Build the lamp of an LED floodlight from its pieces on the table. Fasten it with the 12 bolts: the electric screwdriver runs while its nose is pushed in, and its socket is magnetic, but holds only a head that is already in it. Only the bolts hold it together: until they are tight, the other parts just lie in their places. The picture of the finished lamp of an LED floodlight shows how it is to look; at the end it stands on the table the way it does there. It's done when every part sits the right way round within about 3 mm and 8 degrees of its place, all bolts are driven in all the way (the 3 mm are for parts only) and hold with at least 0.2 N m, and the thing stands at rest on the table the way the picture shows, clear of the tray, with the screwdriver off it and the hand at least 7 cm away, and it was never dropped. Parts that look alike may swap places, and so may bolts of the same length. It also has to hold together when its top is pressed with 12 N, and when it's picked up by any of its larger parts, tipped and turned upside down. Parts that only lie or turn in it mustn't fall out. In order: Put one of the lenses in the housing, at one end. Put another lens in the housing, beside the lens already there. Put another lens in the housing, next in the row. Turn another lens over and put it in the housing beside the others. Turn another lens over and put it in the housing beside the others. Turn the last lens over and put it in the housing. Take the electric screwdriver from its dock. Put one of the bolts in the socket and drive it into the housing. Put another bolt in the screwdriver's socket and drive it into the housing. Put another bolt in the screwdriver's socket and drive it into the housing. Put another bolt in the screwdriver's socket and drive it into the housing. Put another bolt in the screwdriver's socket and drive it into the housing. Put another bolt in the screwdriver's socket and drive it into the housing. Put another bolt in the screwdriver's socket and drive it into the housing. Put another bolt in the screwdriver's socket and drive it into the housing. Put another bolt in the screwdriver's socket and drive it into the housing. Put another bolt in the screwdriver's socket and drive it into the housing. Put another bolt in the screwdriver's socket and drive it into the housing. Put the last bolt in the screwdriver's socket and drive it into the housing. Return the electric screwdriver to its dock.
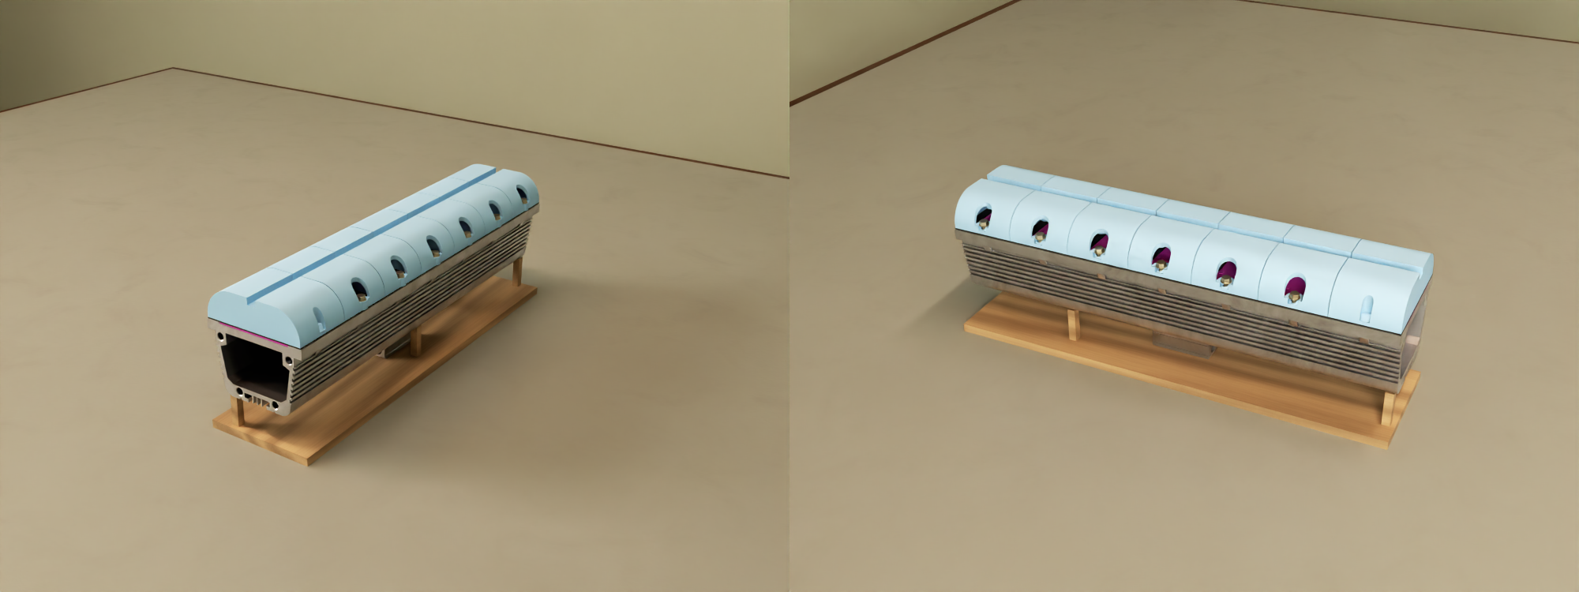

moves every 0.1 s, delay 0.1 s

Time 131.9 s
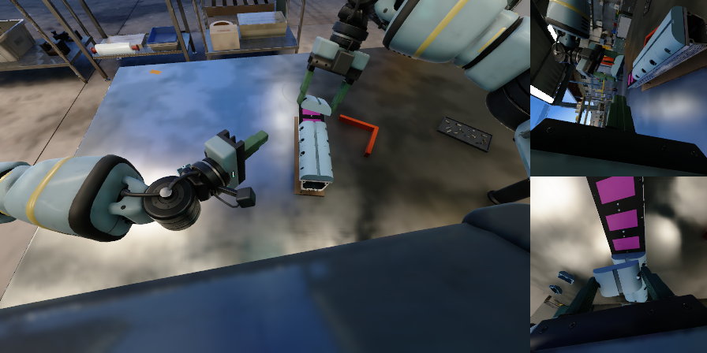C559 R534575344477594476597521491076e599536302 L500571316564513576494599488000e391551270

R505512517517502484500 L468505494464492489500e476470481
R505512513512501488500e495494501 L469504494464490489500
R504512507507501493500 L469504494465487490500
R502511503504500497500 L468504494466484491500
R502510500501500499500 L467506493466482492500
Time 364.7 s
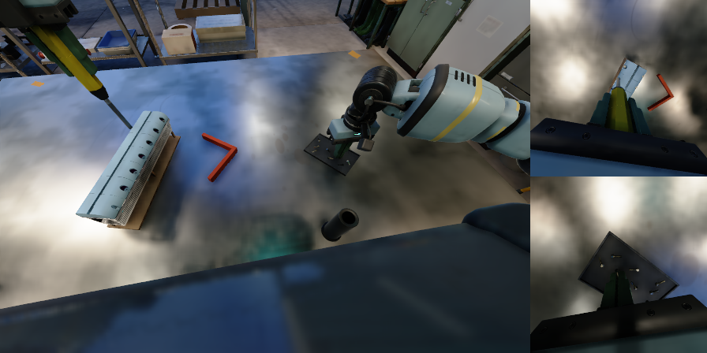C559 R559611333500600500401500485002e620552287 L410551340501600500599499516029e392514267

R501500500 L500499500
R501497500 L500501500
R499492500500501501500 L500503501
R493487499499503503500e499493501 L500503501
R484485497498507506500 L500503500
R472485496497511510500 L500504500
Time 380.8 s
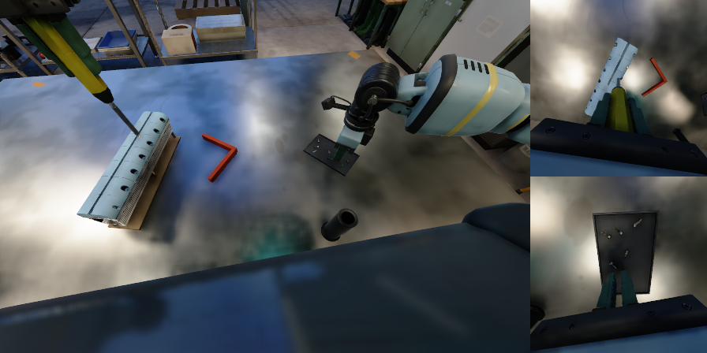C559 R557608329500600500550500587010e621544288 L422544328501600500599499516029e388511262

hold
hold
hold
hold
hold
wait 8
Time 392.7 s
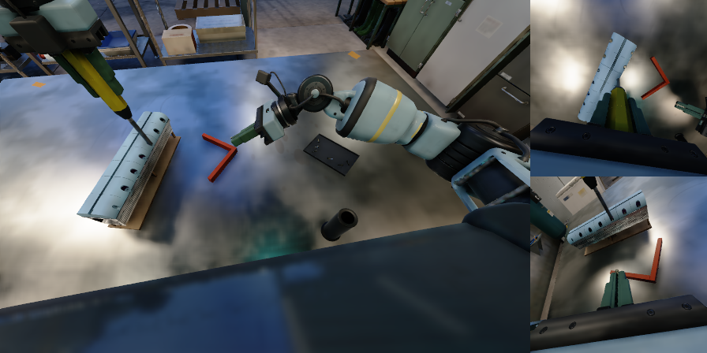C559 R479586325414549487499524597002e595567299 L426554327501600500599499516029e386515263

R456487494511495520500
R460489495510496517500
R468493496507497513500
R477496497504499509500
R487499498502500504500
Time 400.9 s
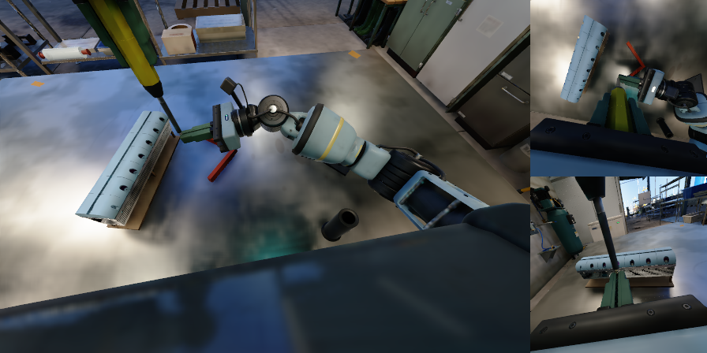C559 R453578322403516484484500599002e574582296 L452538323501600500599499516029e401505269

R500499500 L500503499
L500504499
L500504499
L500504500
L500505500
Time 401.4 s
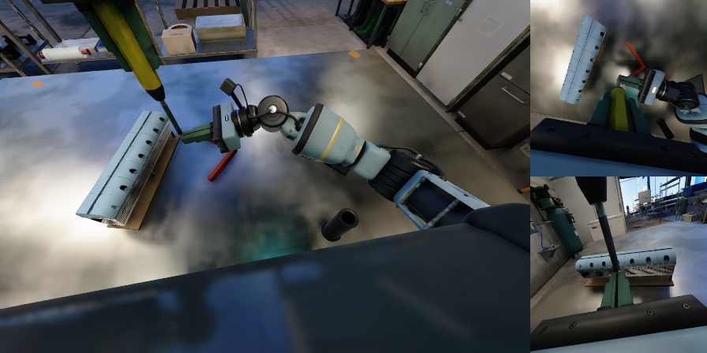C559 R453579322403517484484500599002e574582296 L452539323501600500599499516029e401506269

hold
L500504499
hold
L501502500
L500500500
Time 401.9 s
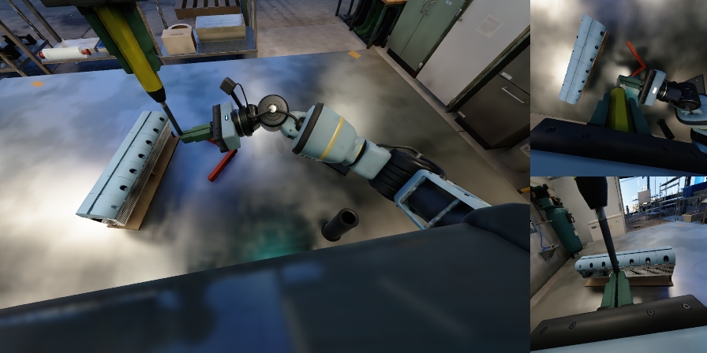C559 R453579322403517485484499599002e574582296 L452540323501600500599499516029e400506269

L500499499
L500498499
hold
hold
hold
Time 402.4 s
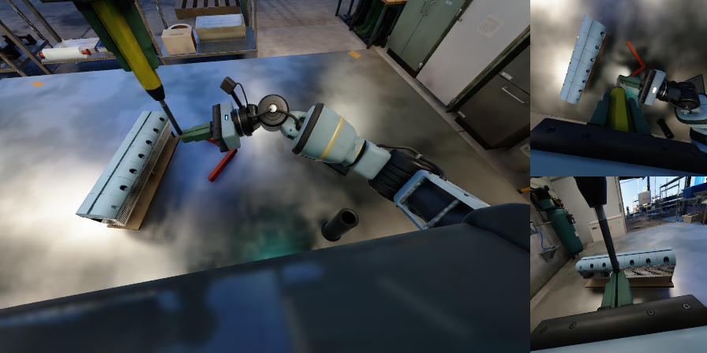C559 R453578322403517484484499599001e574582296 L452539323501600500599499516029e401505269

hold
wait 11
R500500500500500500514
R500500500500500500509
hold
hold
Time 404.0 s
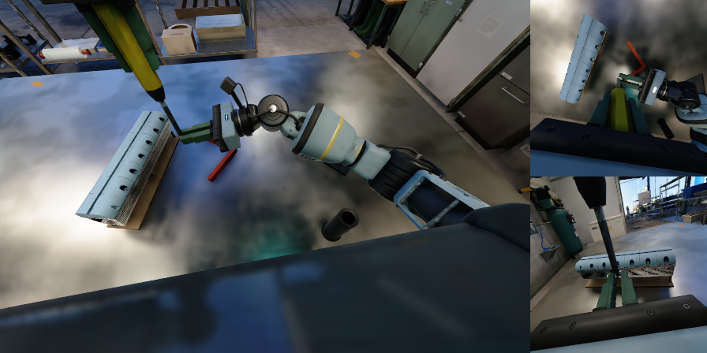C559 R453578322403517484484500599010e574582296 L452540323501600499599499516029e401506269

R502500500 L500498500
R505499500 L498497499
R512500501500500498500 L493496499
R522501502500500495500 L485496500e492497494
R532504503500500490500 L474497502
R542509503500501485500 L463498504
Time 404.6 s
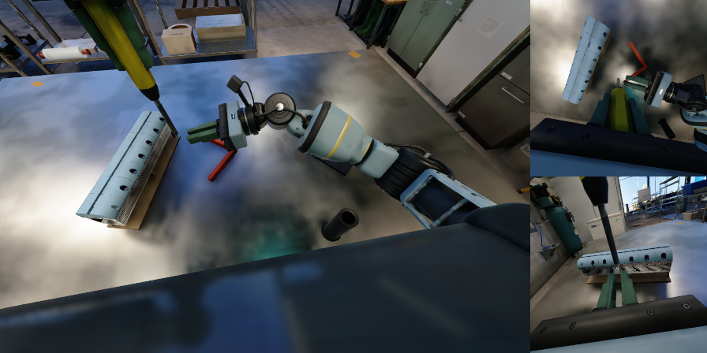C559 R458579322403520484484500599010e579581296 L449539323501600499599499516029e399506268

R548513503500501481500 L456501505
R552515504500501479500 L453503506
R553516505500502478500 L454504507e484505488
R553516505500502478500 L458504507
R552515504500502478500e525472497 L465504506
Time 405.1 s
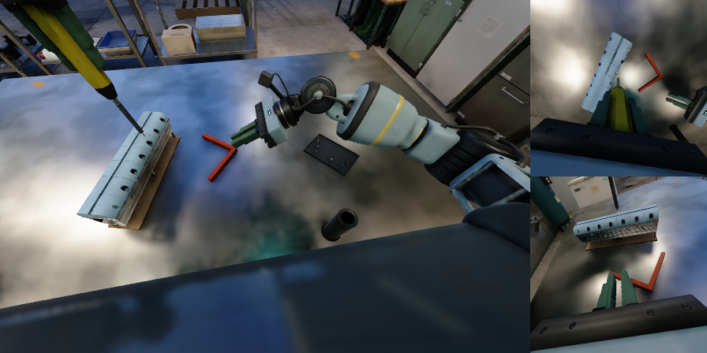C559 R484586324415552487488505599010e599567297 L426541326501600499599499516029e389509262

R551514503500502477500 L474507504
R551513503501502477500 L484506503
R553514503501503478500 L493504502
R555514504501503478500 L498502501
R556515504502503477500
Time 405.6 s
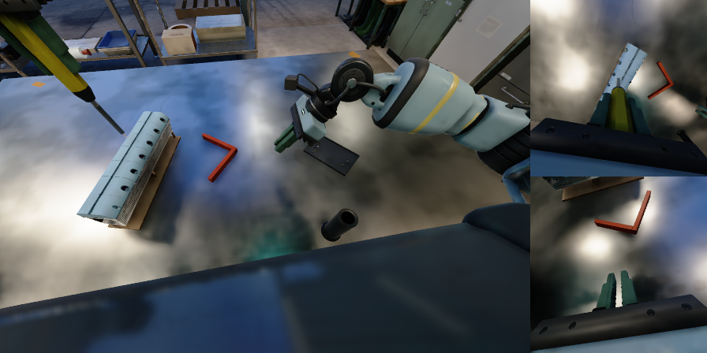C559 R513594326443582491496508600010e611554294 L413544328501600500599499516029e385512260

R554514505502503477500
R554513506502504478500e511486494
R552513506502504479500
R549513505502503480500 L501498500
R541514503502502483500
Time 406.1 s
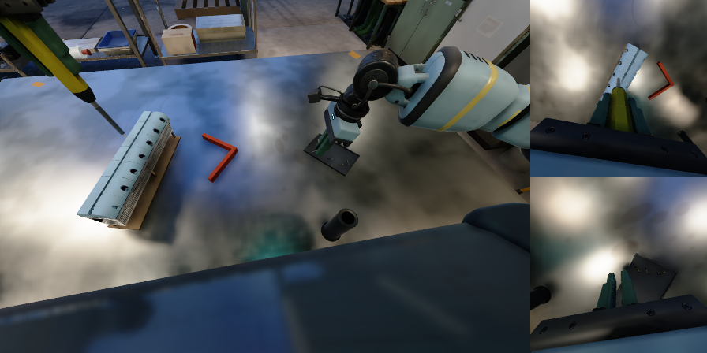C559 R543601329480598497506504600010e619547289 L413544329501600500599499516029e385512260

R530513502502502488500
R518511500501501492500
R508507500
R502504500
hold
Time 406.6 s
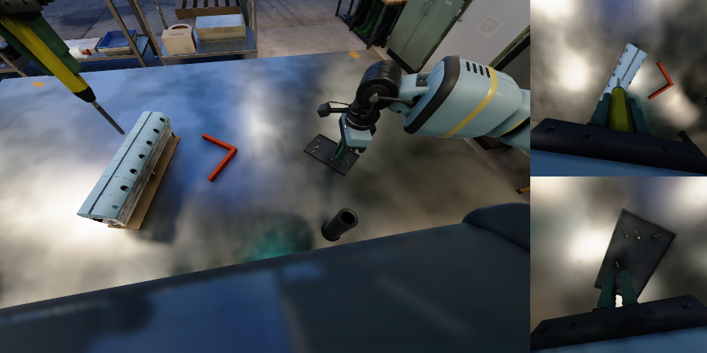C559 R557607329500600500510500600010e621547287 L413544329501600500599499516029e385512260

hold
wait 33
R499501500 L499499500
R497502501 L495500500
R496503501 L492501500
R495504501 L490502500
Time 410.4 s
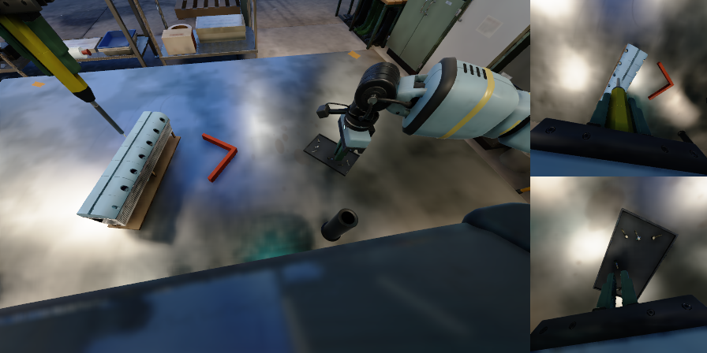C559 R556608330500600500510500600010e621548288 L412544329501600500599499516029e385512260

R495505501 L491504500
R497505501 L494507500
R499505501 L497509499
R500505500 L499509499
R500504499 L500507500
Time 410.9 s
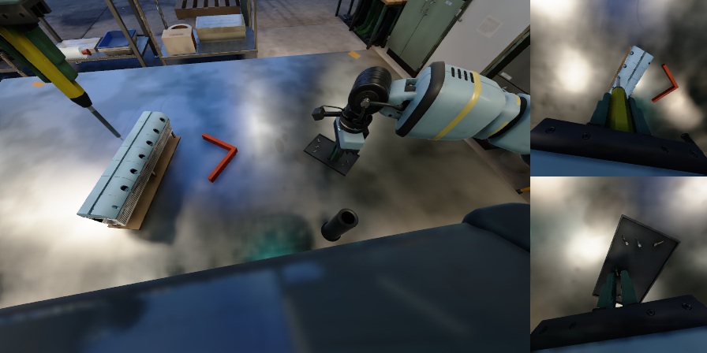C559 R555611330500600500510500600010e619549289 L408548329501600500599499516029e383515259

R500503499 L500503501
L500501501
R500502500
L501500500
L501500500
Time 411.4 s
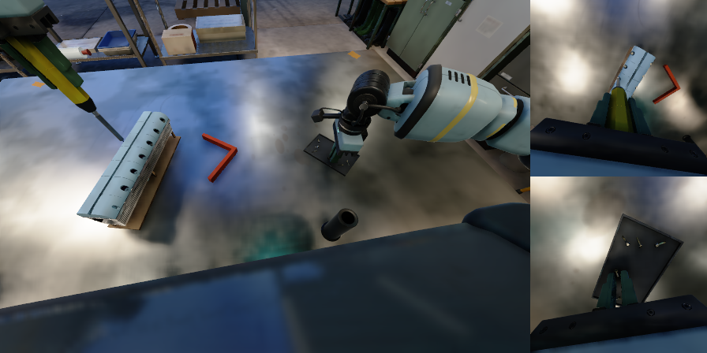C559 R555612330500600500510500600010e619550289 L408550329501600500599499516029e382516259

hold
L500500500
L500501500
hold
hold
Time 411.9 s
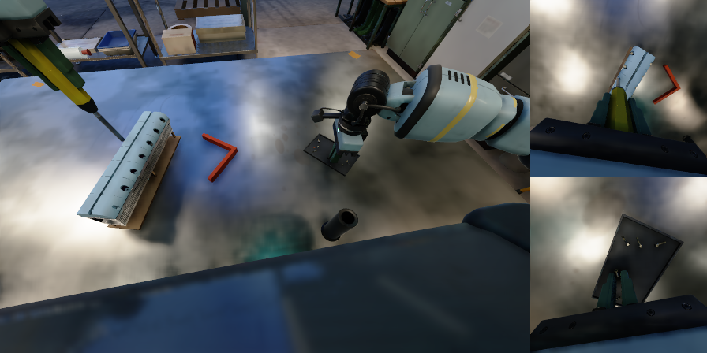C559 R555612330500600500510500600010e619550289 L408551329501600500599499516029e382516259

R500502499500500500496
hold
R500502500500500500497
hold
hold
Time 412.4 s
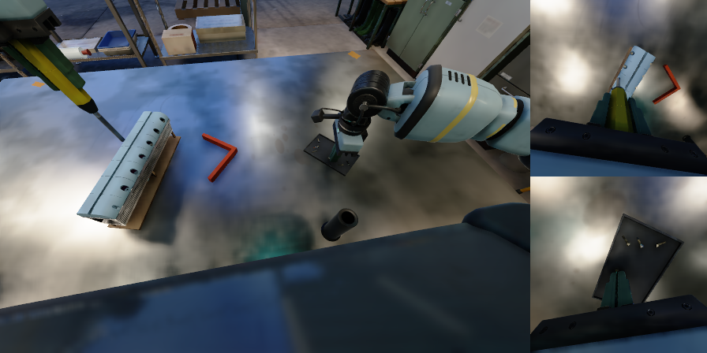C559 R555612330500600500510500600001e619550289 L408551329501600500599499516029e382516259

hold
hold
hold
hold
hold
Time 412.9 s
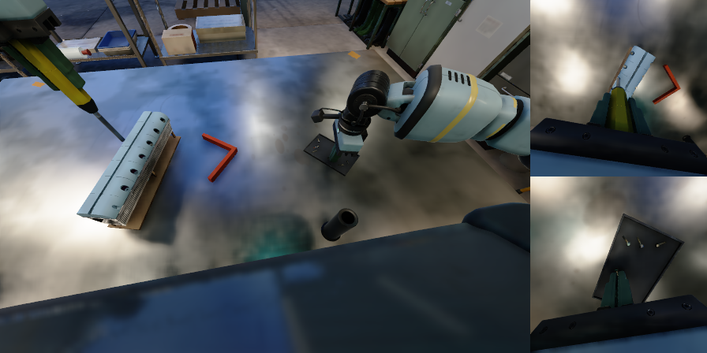C559 R555612330500600500510500600002e619550289 L408551329501600500599499516029e382516259

hold
R500501500 L500500500
R500498500 L501501500
R499494500 L501503500
R494488500500500503500 L501503500
R486485499499499507500 L500503500e499498499
R473484498498498511500 L500503500
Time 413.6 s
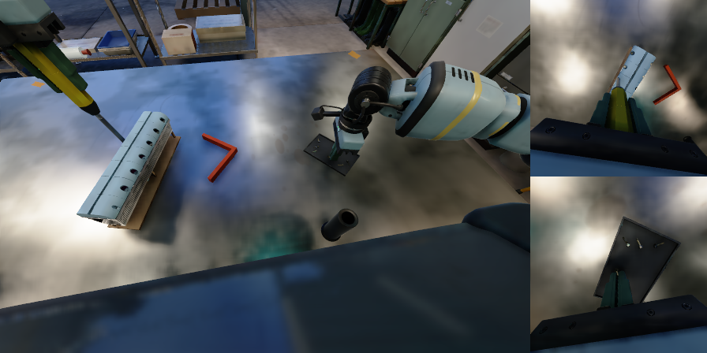C559 R553609330498600500510500600002e619549289 L409552329501600500599499516029e382517259

R460485498498497516500 L499505500
R451487495497496519500
R446486495497496521500 L500504500
R444486496498496522500e488509509
R444486497498497523500 L500504501e500502500
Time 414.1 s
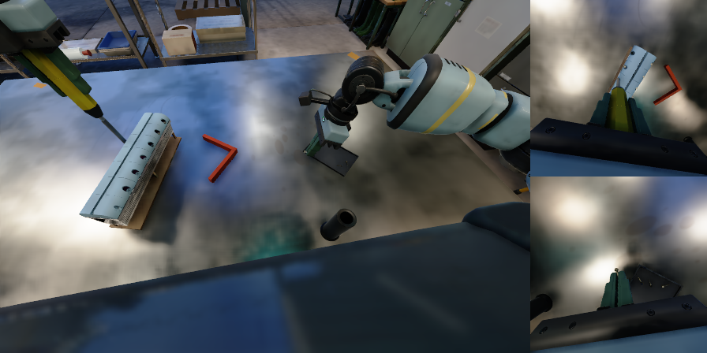C559 R531602329469595495503506600002e614552292 L409554329501600500599499516029e382518259

R445485497498497523500
R446483498499497523500
R446485496499497523500 L500505500
R446483496499497523500
R446483495500497523500
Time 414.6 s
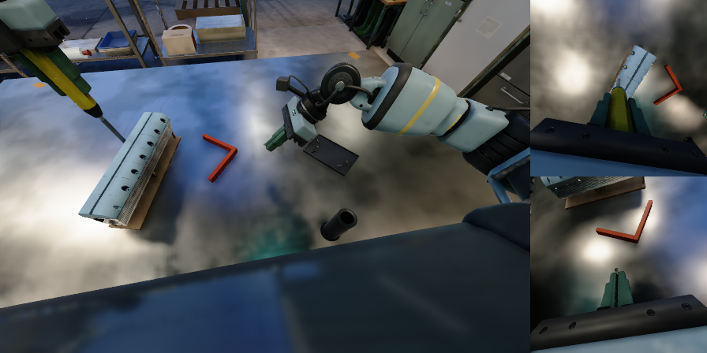C559 R501593327433573489493508599002e605559296 L409554329501600500599499516029e382517259

R446482495500498523500 L499504500
R447483495500499523500
R449485495500499522500 L500504500
R451486494500499521500e467528499 L500504500
R454487494500499520500
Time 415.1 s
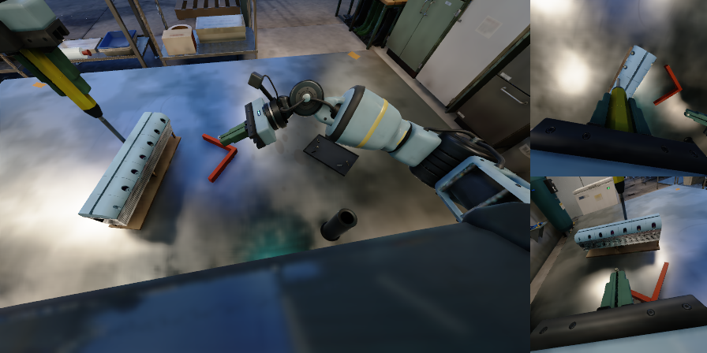C559 R472584324409539486486504599002e590573298 L409554329501600500599499516029e382517259

R463491495500499515500
R473495496500500510500
R483499498500500505500 L500504500
R490501499
hold
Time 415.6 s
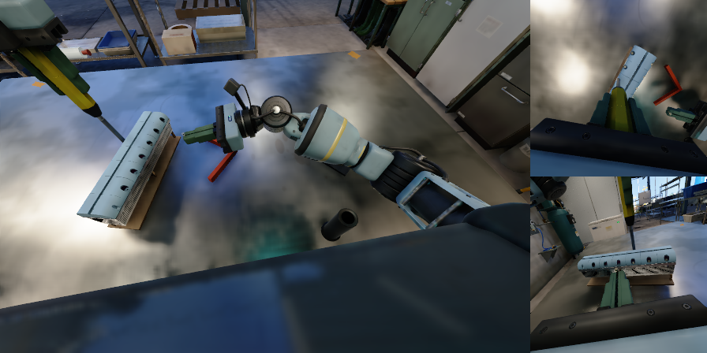C559 R454579321403516484484500599002e575583296 L409554329501600500599499516029e382517259

L499504500
hold
L499504500
hold
hold
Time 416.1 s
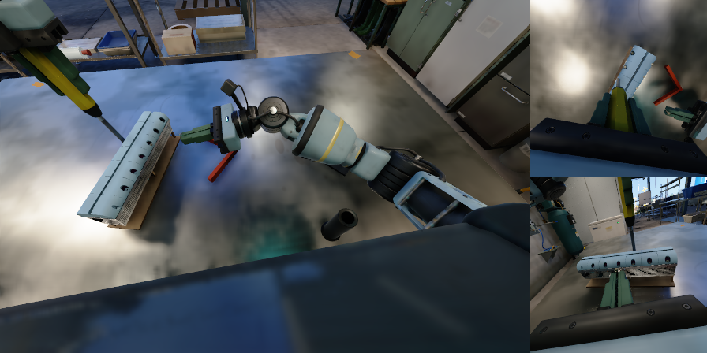C559 R453579321403516484484500599002e574583296 L409554329501600500599499516029e382517259

L499504500
hold
L500504500
L500504500
hold
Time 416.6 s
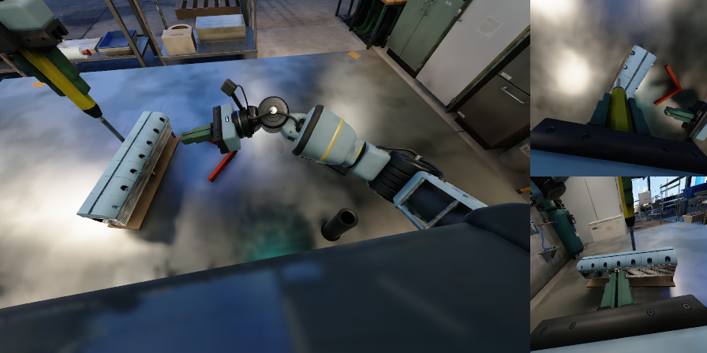C559 R453579321403516484484500599002e574583296 L409554329501600500599499516029e381517259

L499504500
hold
hold
L500504501
hold
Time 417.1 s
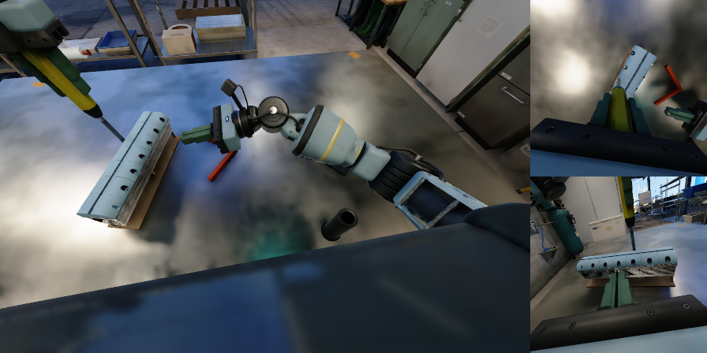C559 R453579321403516484484500599002e574583296 L409554329501600500599499516029e381517259

hold
hold
hold
hold
hold
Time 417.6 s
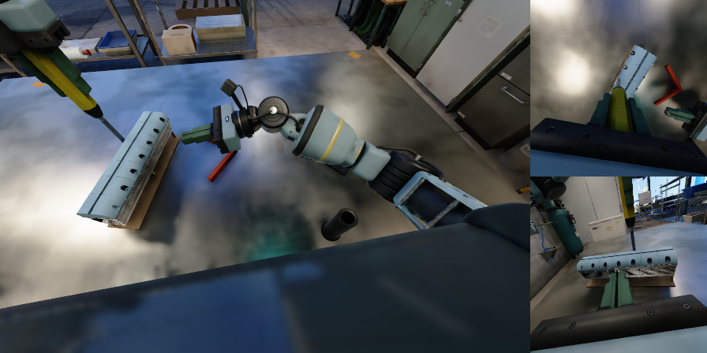C559 R453579321403516484484500599002e574583296 L409554329501600500599499516029e382517259

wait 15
L500501500
L500497500
L500491500
L501483500
L504475500e507486501
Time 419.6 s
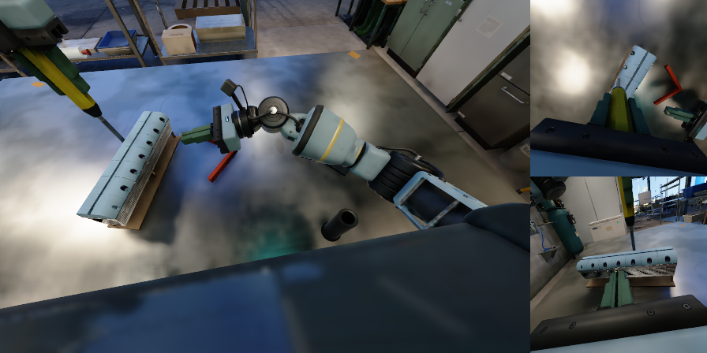C559 R453579321403516484484500599002e574583296 L409553329501600500599499516029e382517259

L509475499
L517477498
L526480497
L536484495
L544486494e516488509
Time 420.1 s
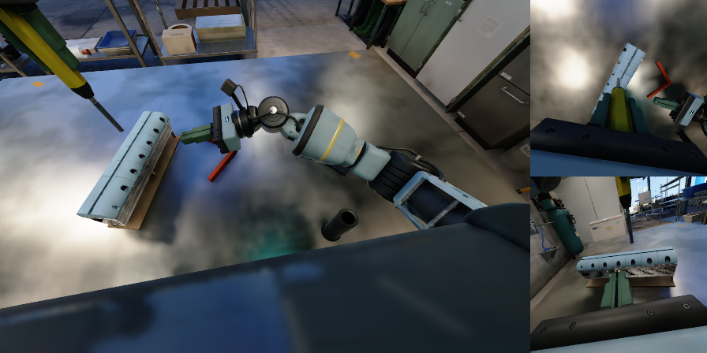C559 R453579321403516484484500599002e574583296 L416541328501600500599499516029e387511261

L547487496
L548487498
L546489498
L543491497e523489510
L534494496
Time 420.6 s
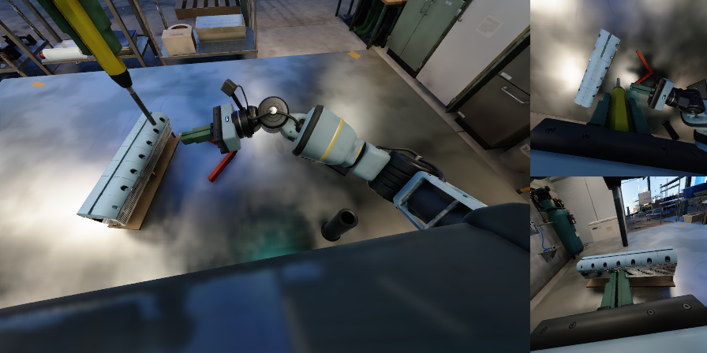C559 R453579321403516484484500599002e574583296 L441534326501600500599499516029e398505267

L523497497
L513500499
L505502500
L501502500
hold
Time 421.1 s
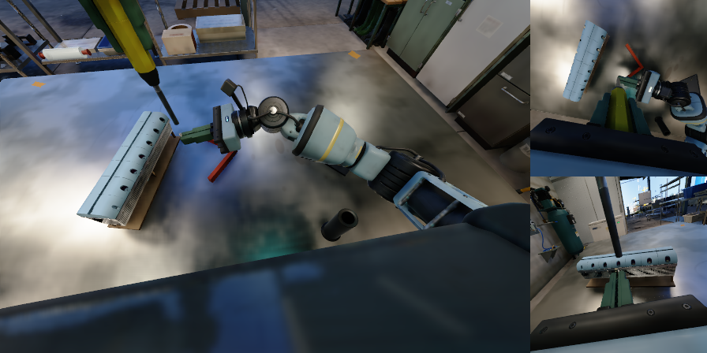C559 R453579321403516484484500599002e574583296 L452534325501600500599499516029e404503270

hold
hold
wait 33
L500500498
L501502496
L501504494
